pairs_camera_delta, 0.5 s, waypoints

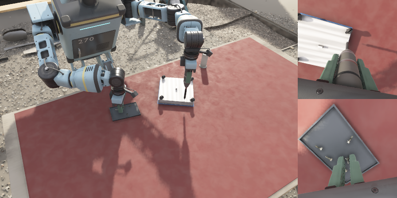R -143 52 1210, 1 72 69, -15 68 -71, 11. L 189 -104 1142, 0 72 69, -6 69 -72, 36. Base. Camera 909, 1 -72 -70

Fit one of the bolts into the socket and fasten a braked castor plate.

R: position x=+0 y=+0 z=+0 grip=-1 | L: position x=-1 y=+5 z=+4 grip=-36 | base forward=+0 left=+0 turn_left=+0.0
